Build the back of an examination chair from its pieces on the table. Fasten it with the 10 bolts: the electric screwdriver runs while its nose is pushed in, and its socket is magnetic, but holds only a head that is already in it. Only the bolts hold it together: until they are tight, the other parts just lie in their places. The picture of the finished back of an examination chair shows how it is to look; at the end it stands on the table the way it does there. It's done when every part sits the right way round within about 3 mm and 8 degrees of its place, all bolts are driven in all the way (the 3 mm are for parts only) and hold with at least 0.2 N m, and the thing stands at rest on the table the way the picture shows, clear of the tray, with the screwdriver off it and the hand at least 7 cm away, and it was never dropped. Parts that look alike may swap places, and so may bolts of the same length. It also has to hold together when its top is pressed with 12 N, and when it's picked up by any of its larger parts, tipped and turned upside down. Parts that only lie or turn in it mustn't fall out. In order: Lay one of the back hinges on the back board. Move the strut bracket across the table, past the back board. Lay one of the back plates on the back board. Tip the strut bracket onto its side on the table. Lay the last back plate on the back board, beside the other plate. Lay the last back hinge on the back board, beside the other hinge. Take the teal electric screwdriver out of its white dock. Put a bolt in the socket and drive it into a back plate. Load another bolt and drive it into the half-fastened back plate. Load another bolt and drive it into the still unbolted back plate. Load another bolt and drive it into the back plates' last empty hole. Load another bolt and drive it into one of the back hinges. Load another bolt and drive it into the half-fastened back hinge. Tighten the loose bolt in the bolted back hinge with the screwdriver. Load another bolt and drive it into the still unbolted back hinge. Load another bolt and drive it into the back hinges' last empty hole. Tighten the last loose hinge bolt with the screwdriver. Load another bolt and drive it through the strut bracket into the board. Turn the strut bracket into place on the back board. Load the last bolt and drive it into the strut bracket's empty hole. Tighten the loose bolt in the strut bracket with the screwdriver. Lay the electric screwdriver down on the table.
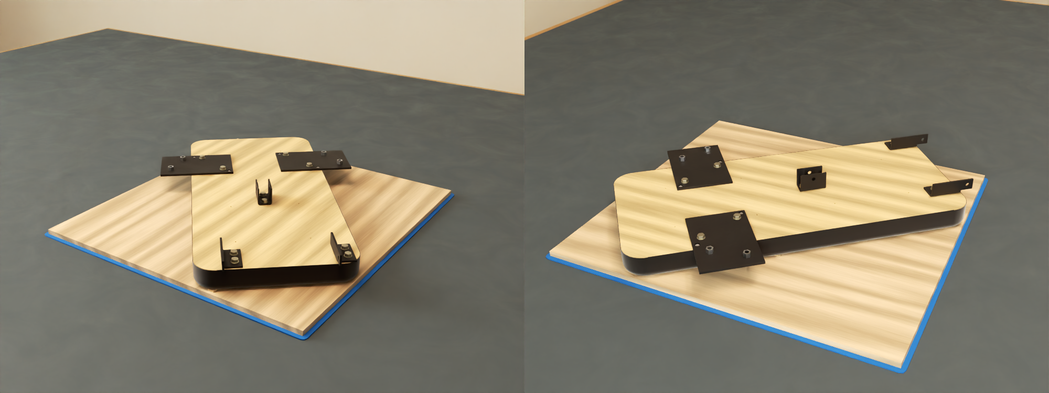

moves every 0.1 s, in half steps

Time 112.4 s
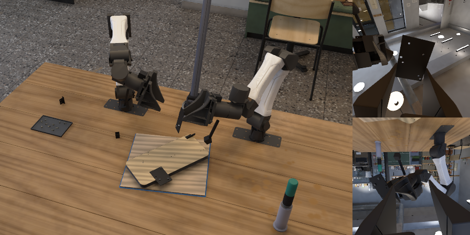C540 R490729542592532477518519597063 L506717521405470495515469406051

L465504609516550508500
L474508606513546505500
L483508591512540504500
L490508571510530503500
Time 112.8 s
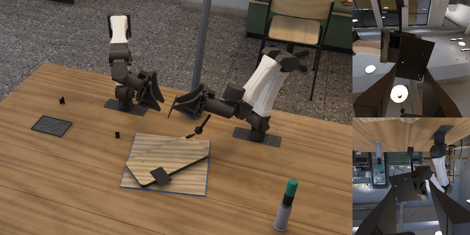C540 R490729542592532477518519597063 L501719539407468518488480403051

L496504543505518502500
L499500524
L500498511499506503500
L501498508499504503500
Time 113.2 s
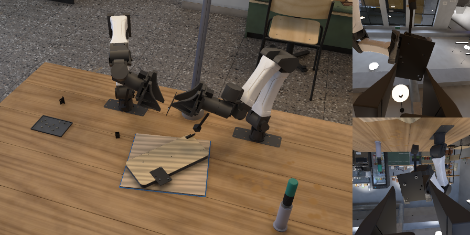C540 R490729542592532477518519597063 L500720543408467523482482403051

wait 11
R504484500
R504490498496498500500
R506498498498500501500
R511504495500502500500
R519512492502502499500
